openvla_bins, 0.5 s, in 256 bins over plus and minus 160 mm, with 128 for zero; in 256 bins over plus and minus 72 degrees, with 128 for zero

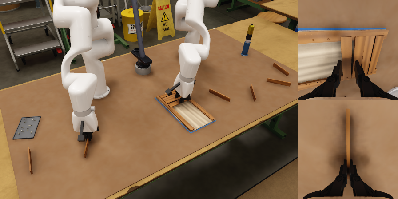R -281 165 1169, 0 77 63, -100 1 -1, 5. L 164 -14 1346, -12 64 76, -51 -70 50, 31. Camera 900, -1 -77 -64

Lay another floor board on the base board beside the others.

129 104 109 128 128 128 0 128 128 128 128 128 128 90
